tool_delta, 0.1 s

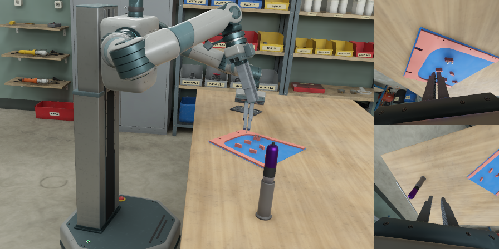R 220 320 1212, 36 90 -22, 40 6 91, 27. L 292 570 1660, -10 78 -62, 99 2 -13, 6. Base. Camera 632, 2 33 94, 100 -6 0

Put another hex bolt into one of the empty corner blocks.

R500500500500500500500 L504500508500500500494 B500500500
